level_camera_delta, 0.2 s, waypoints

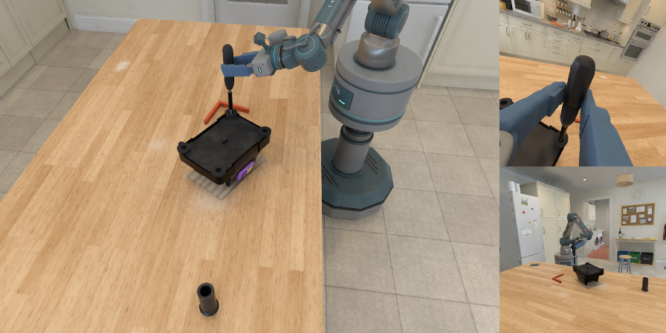R -57 553 905, -87 34 36, 38 0 92, 28. Base. Camera 858, 0 74 67, 100 0 0

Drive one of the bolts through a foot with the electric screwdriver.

R500501501500500500487 B500500500
